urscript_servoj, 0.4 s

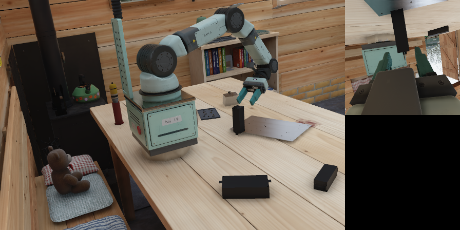R joints -11 69 2 74 -14 98 -7, 389 3 129, -80 -38 -48, 43 -90 0, 55. Camera -417 -1296 622, 32 89 -33, 92 -37 -11
servoj([-0.1882, 1.2126, 0.0268, 1.2910, -0.2357, 1.7047, -0.1266])
rq_move(107)

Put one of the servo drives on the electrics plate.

servoj([-0.1967, 1.2052, 0.0290, 1.3238, -0.2430, 1.6793, -0.1237])
